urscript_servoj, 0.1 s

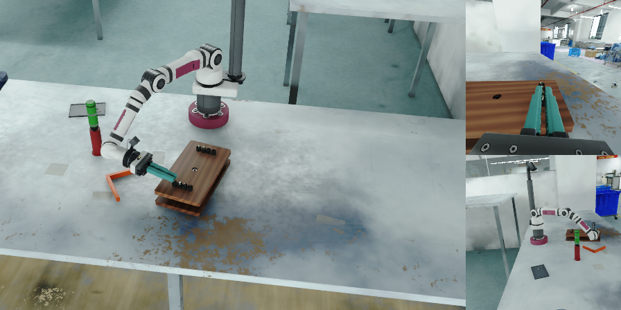R joints 32 81 53 36 116 10, 517 -49 100, 30 94 -14, 95 -32 -7, 6. Camera 1758 244 1191, -79 -6 -62, -11 99 4
servoj([0.5619, 1.4160, 0.9200, 0.6226, 2.0304, 0.1692])
rq_move(236)

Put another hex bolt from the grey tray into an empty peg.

servoj([0.5617, 1.4220, 0.9112, 0.6197, 2.0344, 0.1696])
rq_move(255)
